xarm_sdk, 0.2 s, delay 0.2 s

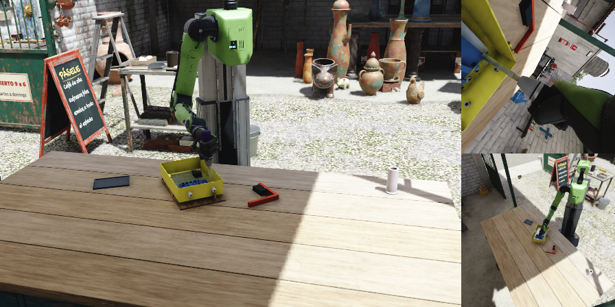R 611 -330 953, 76 -65 -11, 64 76 -6, 0, tips 36 65 102, 19 35 73, 5 34 72, -9 30 67. Base. Camera 2179 -751 1590, -88 30 -37, 34 94 -3
arm.set_servo_cartesian([610.8, -330.3, 953.5, -150.4, 82.6, 169.3])
arm.set_gripper_position(0)
arm.move_thumb(36.5, 64.7, 102.4)
arm.move_index(19.5, 34.7, 72.7)
arm.move_middle(5.4, 33.8, 71.7)
arm.move_ring(-8.9, 29.8, 66.9)
base.move(0.0, 0.0, 0.0)

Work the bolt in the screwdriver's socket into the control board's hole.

arm.set_servo_cartesian([611.6, -331.8, 951.1, -146.6, 82.7, 173.4])
arm.move_thumb(33.6, 74.0, 96.7)
arm.move_index(21.7, 45.5, 55.4)
arm.move_middle(5.5, 44.6, 55.4)
arm.move_ring(-10.0, 42.6, 51.8)
